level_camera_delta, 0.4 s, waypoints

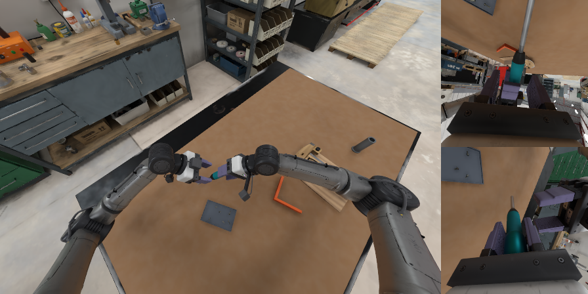R 17 536 195, -72 69 0, -69 -72 0, 36. L -53 524 193, 73 69 -1, -1 2 100, 52. Base. Head 0 60. Camera 762, 0 87 50, 100 0 0

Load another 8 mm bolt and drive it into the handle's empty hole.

R497499500500500501464 L500500500 B500500500
